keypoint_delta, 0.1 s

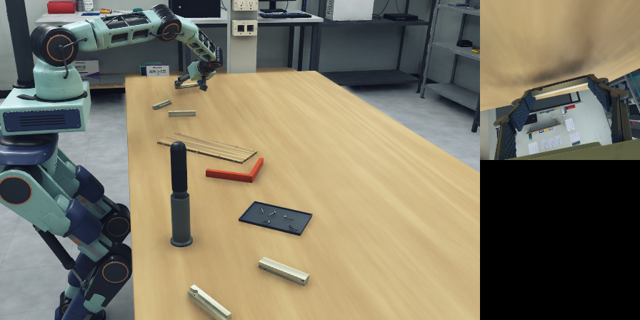R -217 536 2073, -44 56 70, -85 -1 -53, 100. Base. Camera 1330, 1 40 92, 100 -2 0

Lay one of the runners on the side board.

R504465481492512487510512494 B500500500
